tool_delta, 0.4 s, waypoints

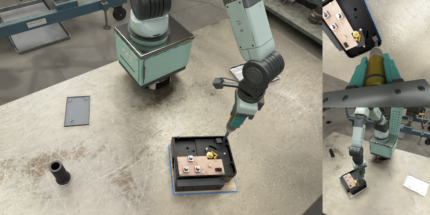R 282 609 430, 3 100 3, 18 -4 98, 33. Camera 829, 6 80 60, 100 -8 0

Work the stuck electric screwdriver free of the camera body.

R501500499501502500490
